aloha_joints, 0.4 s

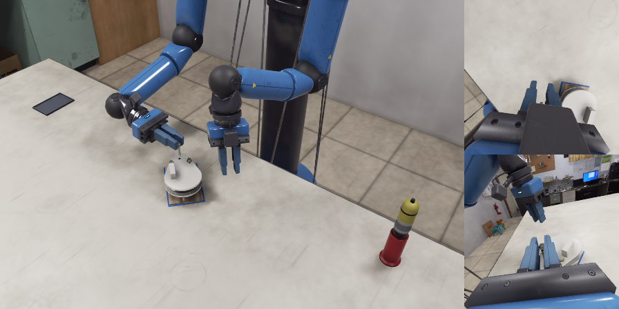R joints 0 7 72 83 -89 80, 470 6 108, 0 99 -11, 100 0 0, 13. L joints -13 2 113 -14 -107 57, 462 180 102, 17 20 -96, 75 -66 0, 22. Torso joints 677. Base. Camera 1096 659 818, -61 -46 -65, -60 80 0
[-0.228, 0.031, 1.965, -0.243, -1.860, 0.988, 0.23, 0.002, 0.130, 1.262, 1.456, -1.551, 1.390, 0.14, 0.677, 0.000, 0.000, 0.000]

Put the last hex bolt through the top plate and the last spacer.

[-0.229, 0.031, 1.966, -0.244, -1.859, 0.988, 0.23, 0.005, 0.133, 1.230, 1.459, -1.548, 1.337, 0.00, 0.677, 0.000, 0.000, 0.000]
